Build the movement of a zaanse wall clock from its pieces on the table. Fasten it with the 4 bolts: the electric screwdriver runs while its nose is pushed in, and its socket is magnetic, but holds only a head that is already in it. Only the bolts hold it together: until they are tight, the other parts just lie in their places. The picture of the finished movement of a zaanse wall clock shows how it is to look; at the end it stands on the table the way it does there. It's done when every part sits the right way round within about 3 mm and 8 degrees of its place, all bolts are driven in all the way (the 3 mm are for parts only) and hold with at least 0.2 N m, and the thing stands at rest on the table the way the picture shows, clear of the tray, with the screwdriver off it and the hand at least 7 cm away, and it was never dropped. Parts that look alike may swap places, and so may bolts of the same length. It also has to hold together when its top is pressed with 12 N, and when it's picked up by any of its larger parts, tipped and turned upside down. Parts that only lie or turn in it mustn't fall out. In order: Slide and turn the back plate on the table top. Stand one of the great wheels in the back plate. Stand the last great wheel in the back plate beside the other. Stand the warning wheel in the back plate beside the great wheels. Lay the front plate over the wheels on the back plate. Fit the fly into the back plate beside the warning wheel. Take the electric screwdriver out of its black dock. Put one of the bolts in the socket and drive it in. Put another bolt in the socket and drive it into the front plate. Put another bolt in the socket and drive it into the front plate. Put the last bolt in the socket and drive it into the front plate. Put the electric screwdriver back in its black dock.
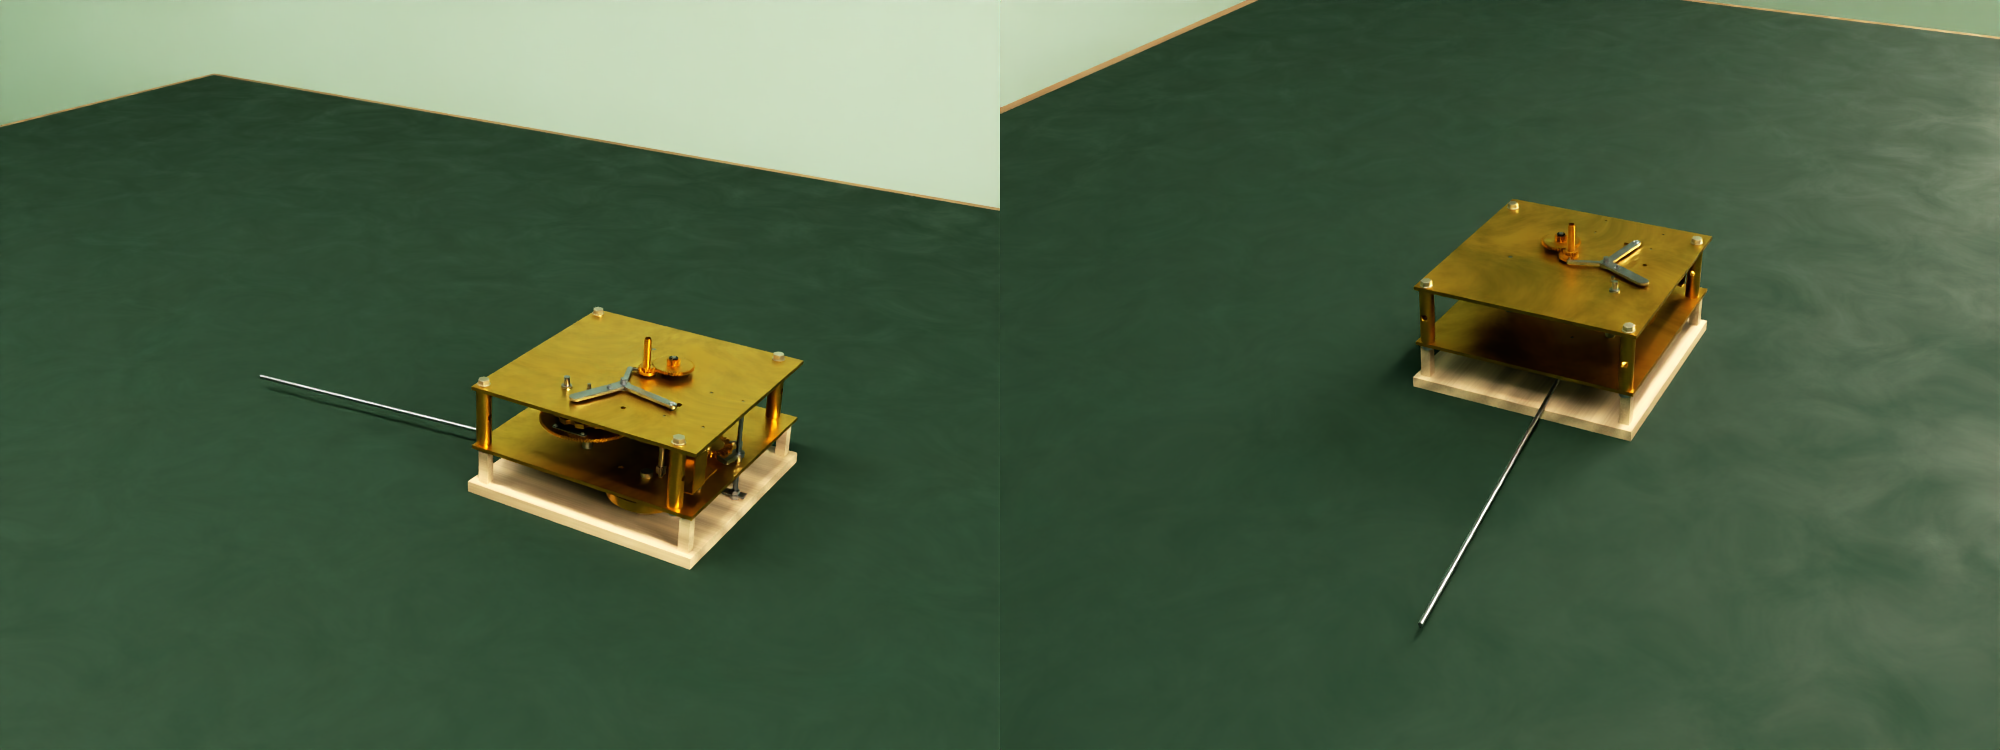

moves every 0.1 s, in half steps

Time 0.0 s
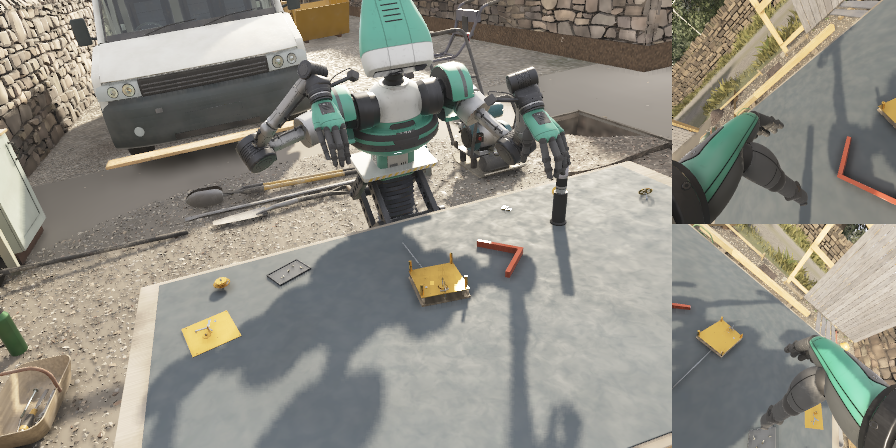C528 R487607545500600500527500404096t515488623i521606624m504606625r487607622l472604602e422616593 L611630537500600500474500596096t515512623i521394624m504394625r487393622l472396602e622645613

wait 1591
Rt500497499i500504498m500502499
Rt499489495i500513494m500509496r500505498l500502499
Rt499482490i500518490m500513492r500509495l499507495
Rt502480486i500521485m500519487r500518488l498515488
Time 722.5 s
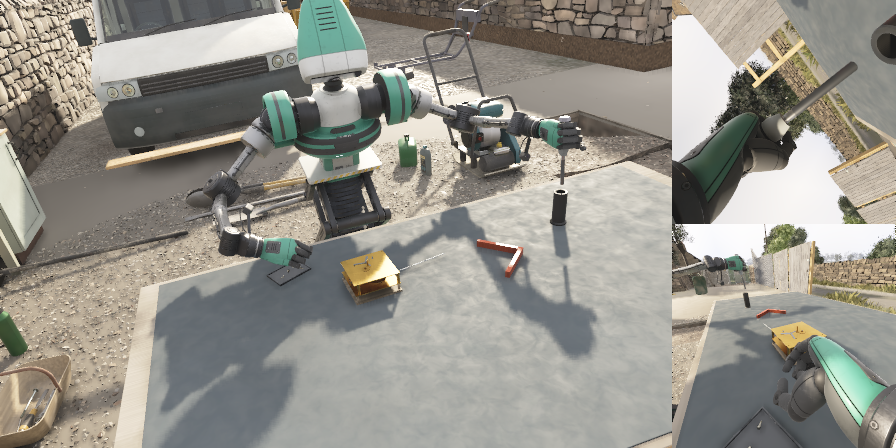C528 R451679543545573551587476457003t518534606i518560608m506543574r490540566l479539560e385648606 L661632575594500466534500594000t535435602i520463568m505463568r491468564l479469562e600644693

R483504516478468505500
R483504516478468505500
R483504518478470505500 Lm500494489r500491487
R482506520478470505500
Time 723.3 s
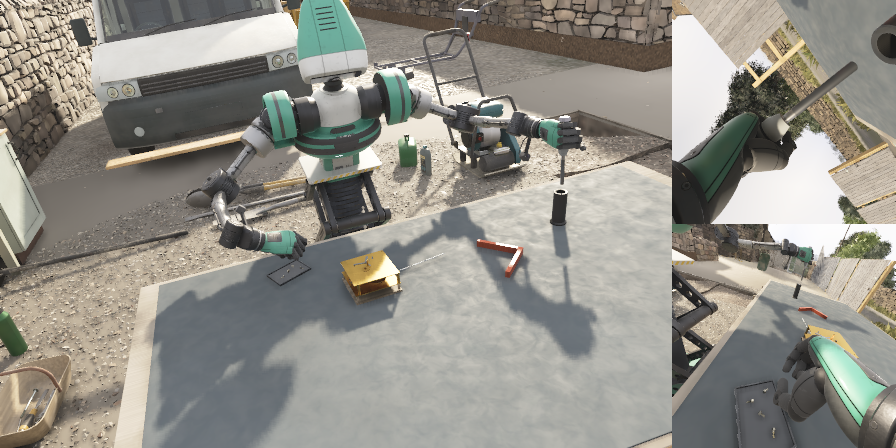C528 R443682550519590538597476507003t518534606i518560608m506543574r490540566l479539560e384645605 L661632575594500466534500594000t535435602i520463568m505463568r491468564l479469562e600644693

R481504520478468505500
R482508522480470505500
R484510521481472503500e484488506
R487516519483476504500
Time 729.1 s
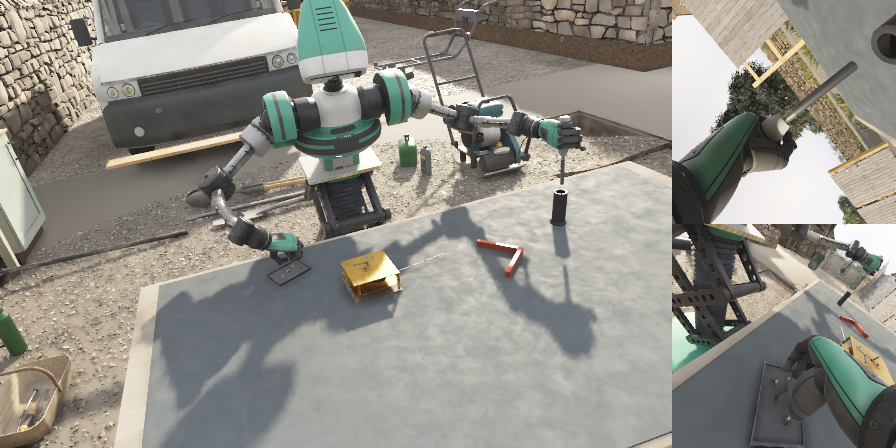C528 R438692557505598521589486544003t518534606i518560608m506543574r490540566l479539560e381645608 L661632575594500466534500594000t535435602i520463568m506463568r491468564l479469562e601644693

R499530504500488500500 Ll499490484
R500530506500490500500
R503524505500494500500 Lm500494488
R501518504 Lr499492487
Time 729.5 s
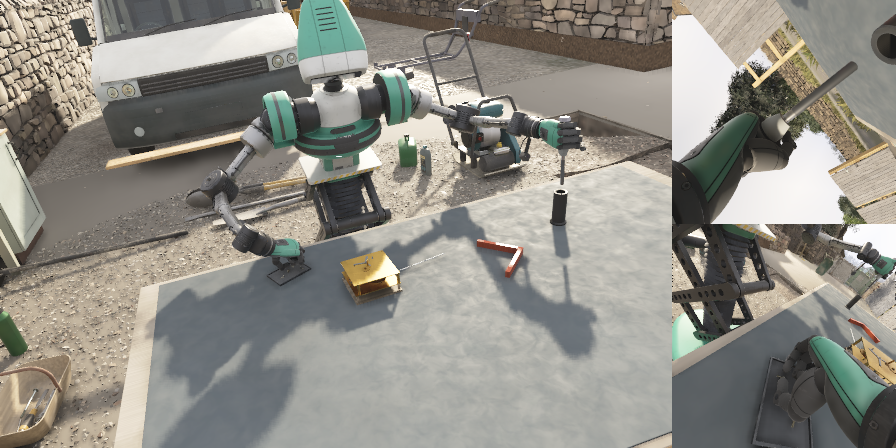C528 R438698558504598521586486549003t518534606i518560608m506543574r490540566l479539560e383647607 L661632575594500466534500594000t535434602i520463568m506463568r491468564l479469562e601644693

R499512504500498500500
R500508502
hold
R500504502 Lm500494489
Lt499493495
Li501494488
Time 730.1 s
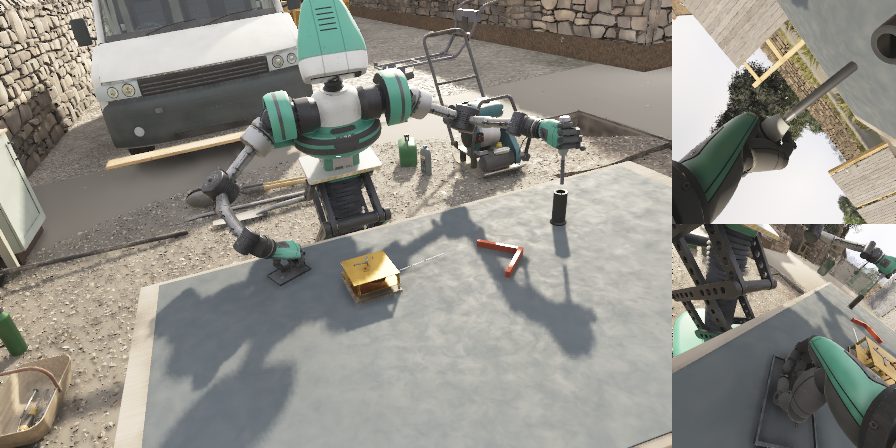C528 R438699558504598521585486550002t518535606i518560608m506543574r490540566l479539560e383647607 L661632575594500466534501594000t535435602i520463568m506463568r491468564l479469562e600644693

Rt500499502
Rt500498502
Lm499494489
hold
Lt499493496
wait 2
Rt500500502i500499500
Rt500501500i500498499l500500499 Lm500494489l499491484
Rt500503499i500496498m500500497r500500497l500500497
Rt501504498i501495498
Rt501504499m500500497r500500497l501500497
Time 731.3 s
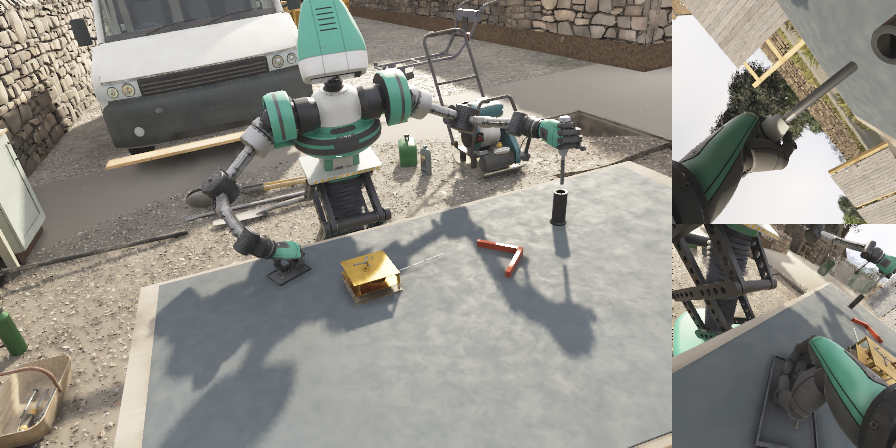C528 R438700558504598521585486550000t518538604i519555606m506543571r490540563l479539557e383647607 L661632575594500466534500594000t535435602i520463568m505463568r491468564l478469562e601644693

Rt500503499m500500497r500500497l501501498 Lt498492495i501493489
R500500500t500501500m500500497l501501498
Rt500502500i500498500m500500497r500500497l500500498 Lm501494489r500491487
Rm500500497l500500498
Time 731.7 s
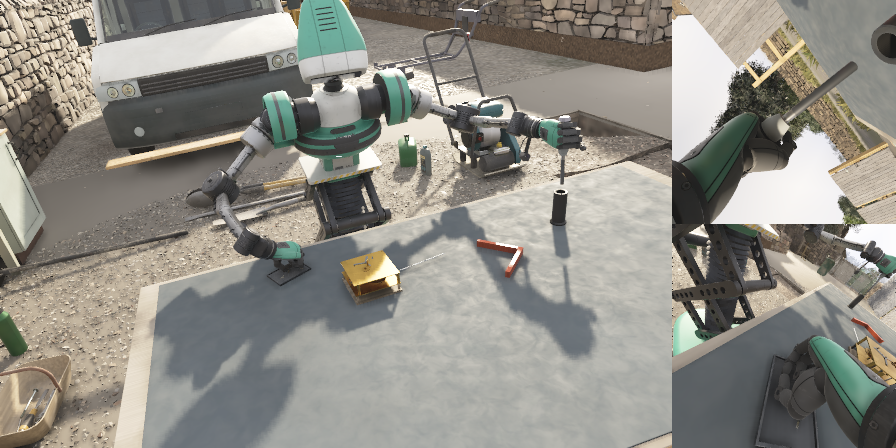C528 R438700558504598521585486550000t518540604i519554606m506543567r490540560l479540554e383647607 L661632575594500466534500594000t535435603i520463568m506463568r491468564l478469562e601644693

Rt500503500i500498500m500500497r500501497l500500498
Ri501497499m500500497l500501498
Rt500503499m500501498r500501498 Lt499492494
Rt500503499i501496498m500501498r500501498l500501499
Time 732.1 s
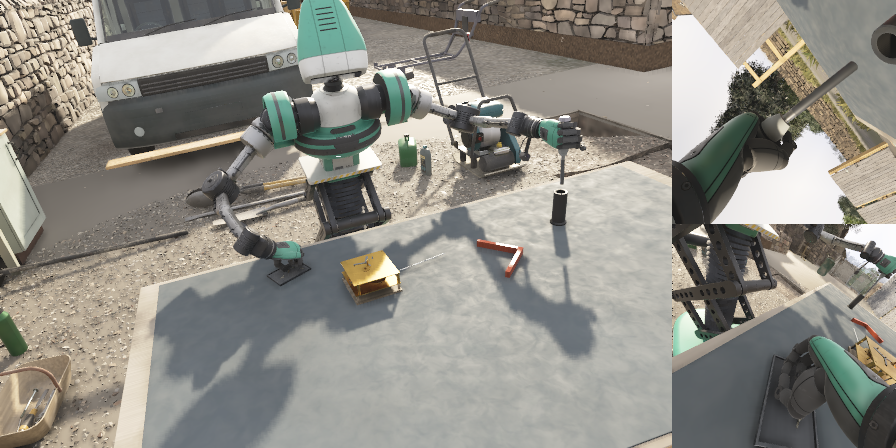C528 R438700558504598521585486550000t518540605i520554607m506544564r490541557l479541552e383647607 L661632575594500466534500594000t535435602i520463568m506463568r491468564l479469562e601644693

Ri500496498 Ll499490484
Rm500501499r500501499l500501499 Lm500494489
Rt500504498r499501499
hold
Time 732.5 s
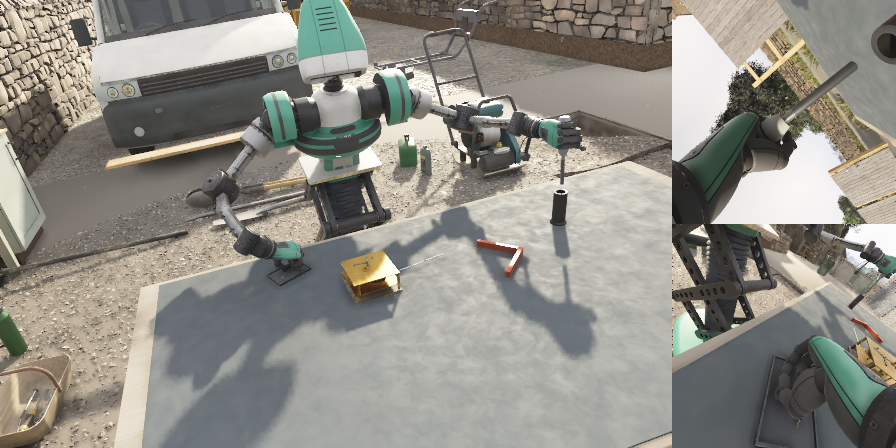C528 R438700558504598521585486550000t518540605i519553607m506545563r490542556l479542551e383647607 L661632575594500466534501594000t535435602i520463568m506463568r491468564l479469562e601644693

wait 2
Rr500501500 Lm499494489
hold
R500498500
R500496500 Lr499491488
R500490500
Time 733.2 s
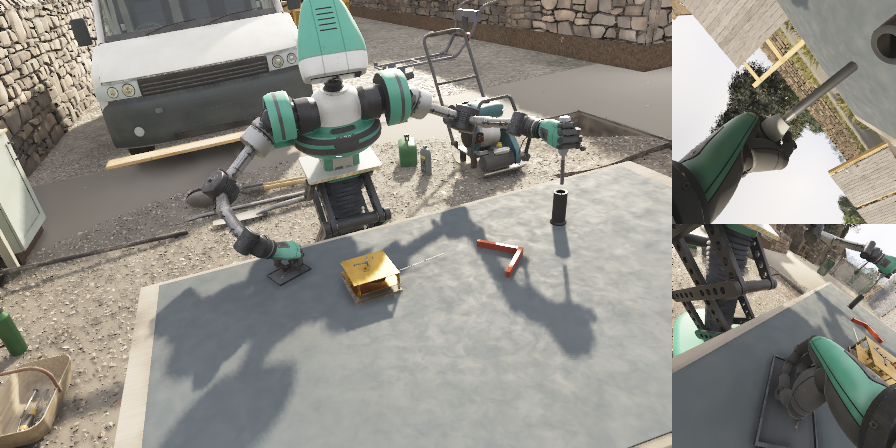C528 R438699558504598521585486550000t518540605i519553607m506545563r490543556l478542551e383647607 L661632575594500466534500594000t535435602i520463568m505463568r491468564l479469562e601644693

R498482500 Ll500490484
R499478498
R499480496
R499486496 Lm500494489
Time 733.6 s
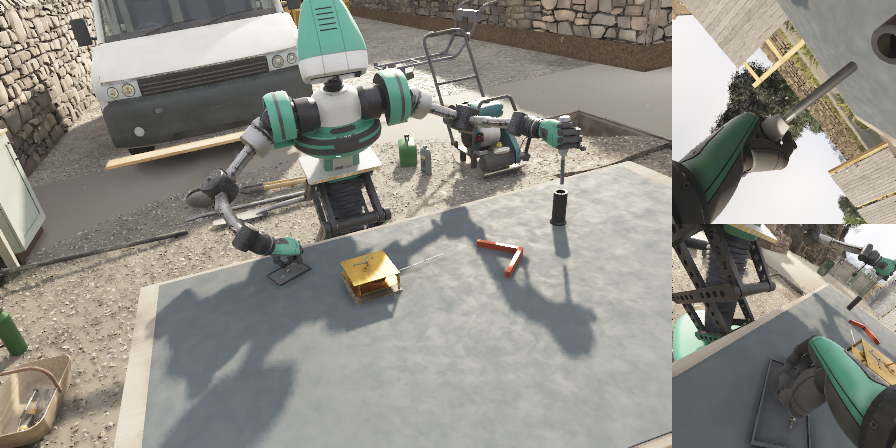C528 R438696558504598521585486550000t518540605i519553607m506545563r490543556l478542551e383646607 L661632575594500466534501594000t535435602i520463568m505463568r491468564l479469562e601644693

R499492498
hold
hold
Ll499490484
Lt498493495
hold
hold
Lm501494488r500491487
Lt499493496
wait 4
Lm500494489
R500492500 L492498498
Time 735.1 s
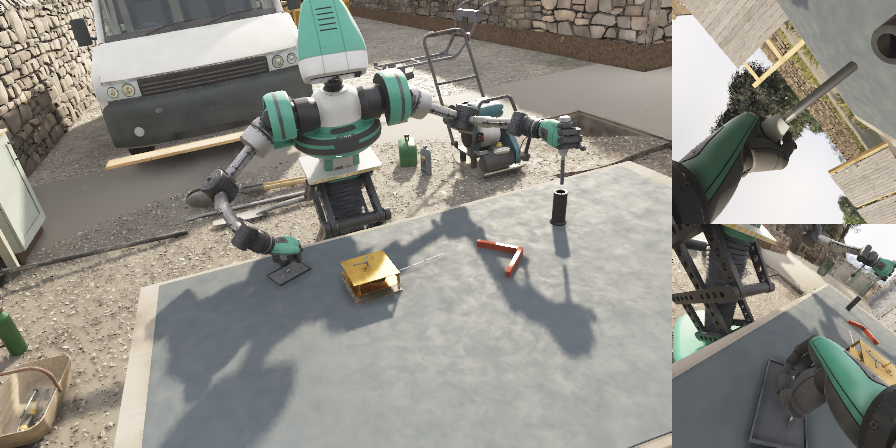C528 R438695557504598521585486550000t518540605i519553607m506545563r490543556l478542551e383646606 L661632575594500466534500594000t535435602i520463568m506463568r491468564l479469562e601644693

R501486502498500500500 L482498498501502502500
R505476503495500497500 L464496495502506500500
R509468506491498494500 L448496495500510500500
R518460509486496488500 L427496494500514500500
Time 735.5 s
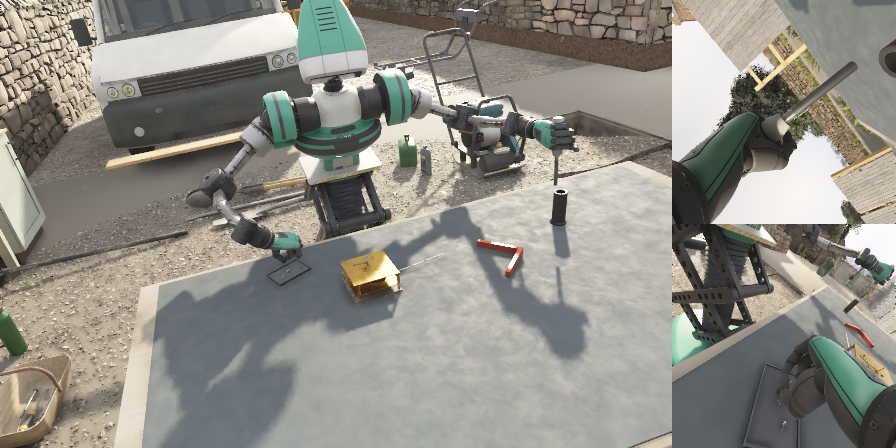C528 R439691558505598518585486551000t518540605i519553607m506545563r490543556l478542551e381645607 L654632573593500463537500593000t535435602i520463568m506463568r491468564l479469562e600645695

R526454511483496485500 L411494492500516500500
R534456513478496482500 L399492491502518500500m499494489
R540462512472494479500 L396494488502518500500l499491484
R542466513471494476500e478486523 L396492488502518500500
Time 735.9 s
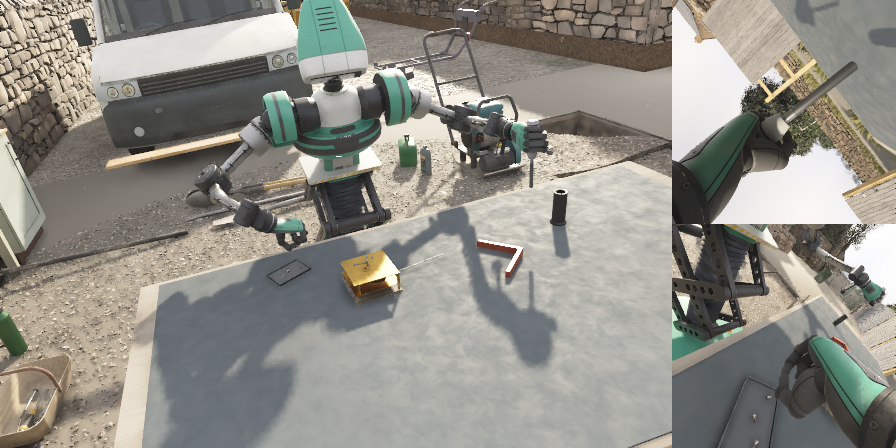C528 R446682560517599503581484556000t518540605i519553607m506545563r490543556l478542551e377643611 L635631571588500452548499588000t535435602i520463568m505463568r491468564l479469562e599645697

R543464511471494474500 L396494486500518502500
R543462511471494476500 L396492488500520502500t498492495
R545464511471492476500 L398492488502520500500e500506494
R545464509469492476500 L397490490502520500500
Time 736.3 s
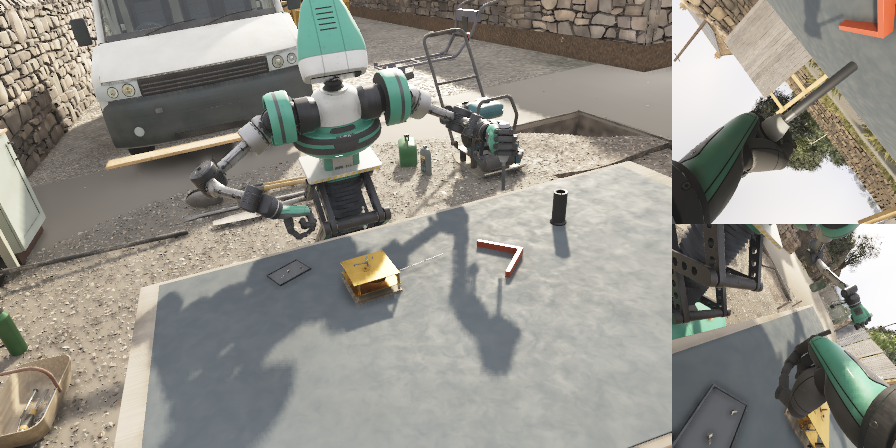C528 R456675561533593484576484563000t518540605i519553607m506545563r490543556l478542551e373641615 L613630568581500441559499581000t535435602i520463568m505463568r491468564l478469562e598647697

R545466511469494476500 L395492490502520500500m500494489r499492487
R544468513471494476500 L393494489500520500500t499492494
R546472514471494476500 L393496489500520500500
R550480513471492476500 L394496488502520500500
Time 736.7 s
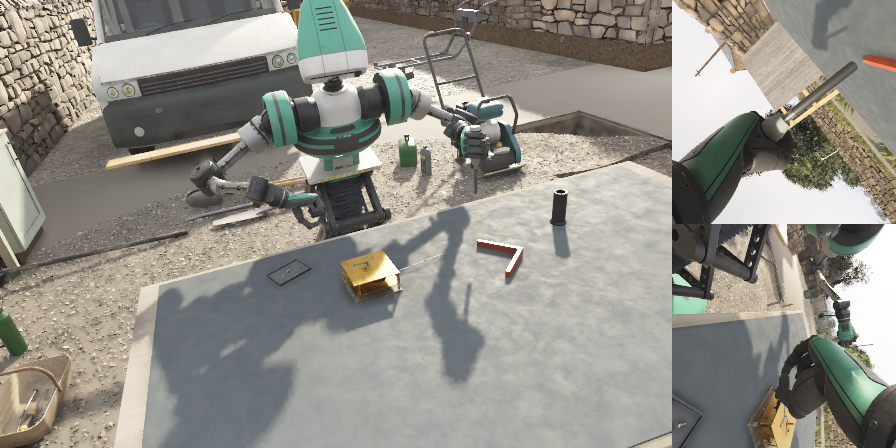C528 R466668563549581467570486570000t518540605i519553607m506545563r490543556l478542551e372642619 L591629565572499430569499572000t535435602i520463568m505463568r491468564l478469562e598649693

R552490513469492476500 L394494486502520500500l499490484
R554496514470494474500e508530518 L395492484502520500500
R554500516471494476500 L394494486502522500500
R554504514471494476500 L394492488502522500500m501494489
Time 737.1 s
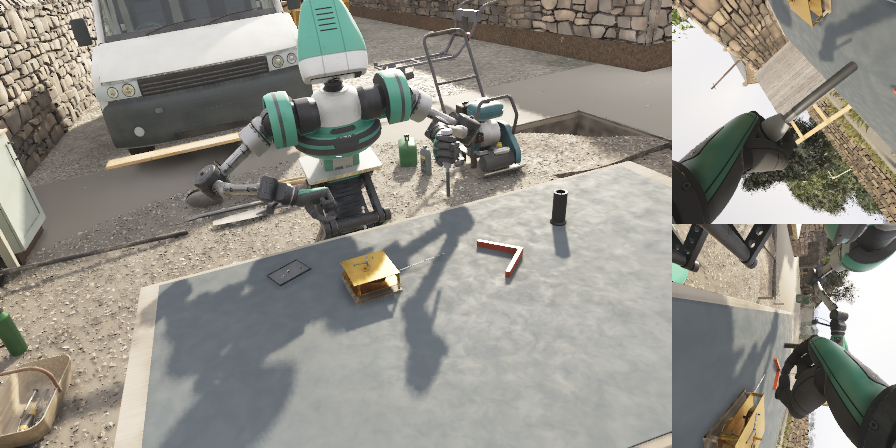C528 R477666565563563455564489576000t518540605i519553607m506545563r490543556l478542551e373648623 L569628562562500421579498562000t535435602i520463568m505463568r491468564l478469562e598651683

R555504512471494476500 L393492489502520500500
R557506512471494476500 L391492489500520500500
R557506512470494478500 L394494488500522500500
R556508508474494481500 L396494486502522500500r499491488
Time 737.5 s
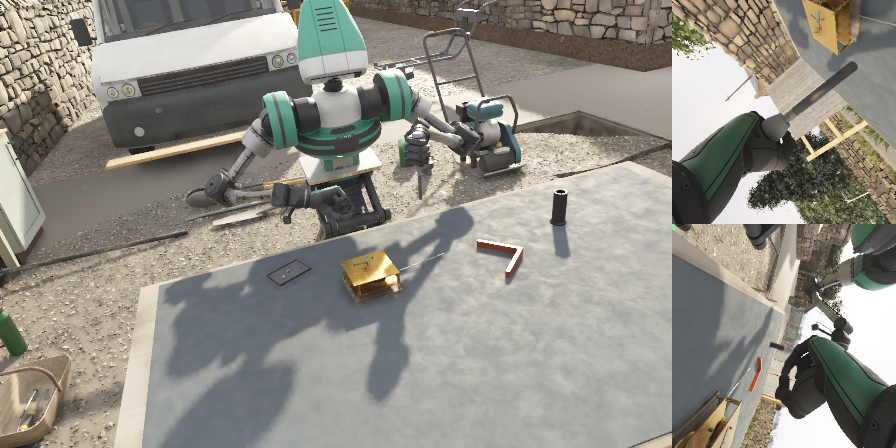C528 R489666567574541447560495580000t518540605i519553607m506545563r490543556l478542551e379658626 L547627559550499414586497550000t535435602i520463568m506463568r491468564l479469562e593658671

R553506501478494482500 L400492487502520500500l500490484
R546506497485496486500 L400494487502520500500m500494489
R537504493490498491500 L401494485502520500500
R526502494493498496500 L403498486502520500500t498492495r500491488
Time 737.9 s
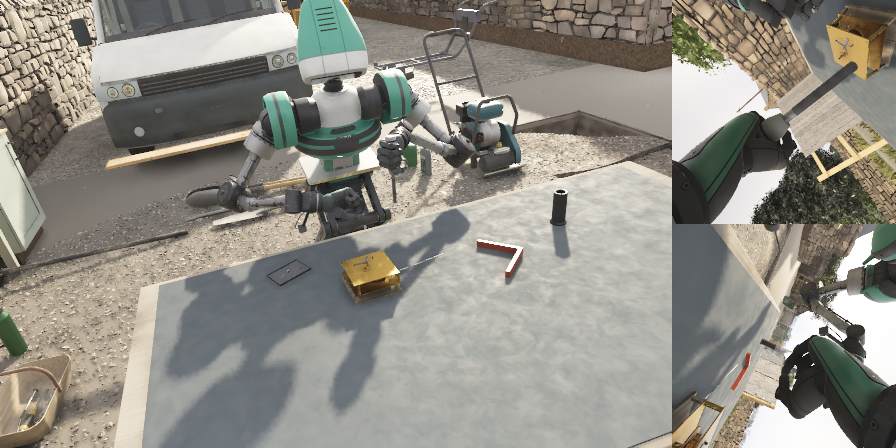C528 R499667567579527445557499582000t518540605i519553607m506545563r490543556l478542551e387665627 L526626555538500408592496538000t535435602i520462568m506463568r491468564l479469562e585662657

R518502494 L409500485502518500500
L424504489502516500500l499490484
L440506493502512500500
L460510496502510500500
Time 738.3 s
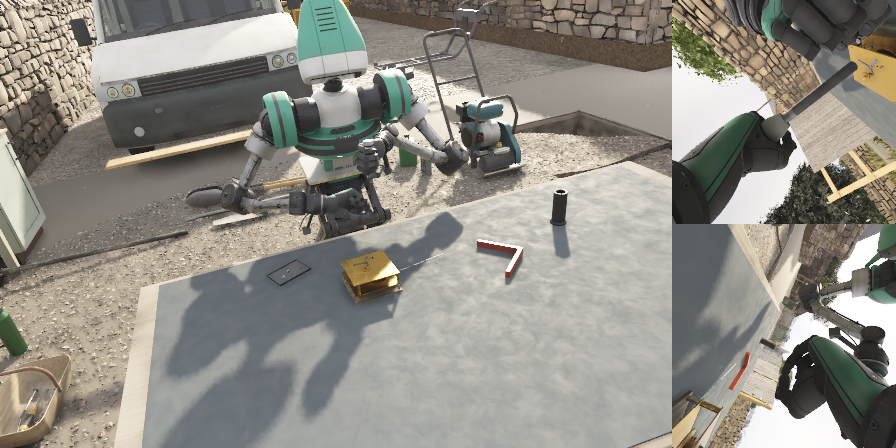C528 R502667566580526445557500582000t518540605i519553607m506545563r490543556l478542551e389666625 L509626553529500404596496529000t535435602i520462568m506463568r491468564l479469562e577664648

L478514498
L492512500m499494489
L498510501t499493495
hold
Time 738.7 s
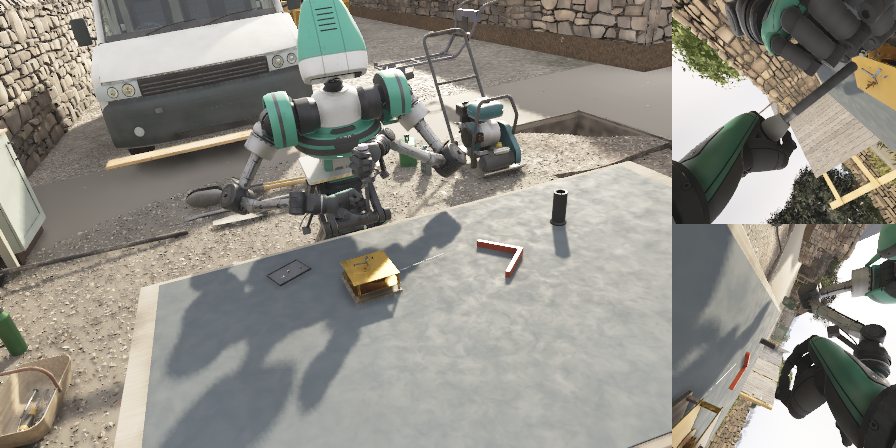C528 R502667566580526445557500582000t518540605i519553607m506545563r490543556l478542551e389666625 L506629553526500404596496526000t535435602i520462568m505463568r491468564l479469562e576665648

hold
L500498500
hold
Lm500494489
hold
Rt500502499i501497498
Rt500501500i501498499 Lt498493496r499491488
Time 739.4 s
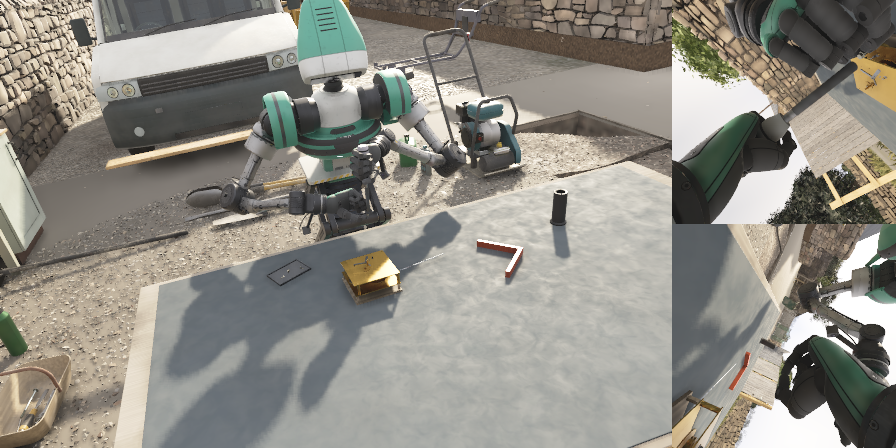C528 R501667566580526445557500582000t518540605i519553607m506545563r490543556l478542551e389666625 L506629552526500403596496526000t535435602i520462568m505463568r491468564l479469562e576665648

Ri500499499m500500502r500499501l500499501
Rm500499503r500499502l500499502
Rt499500500i500499500m500499504r500499503l500499503
Ri500499500r500499503l501499503 Lr499491489
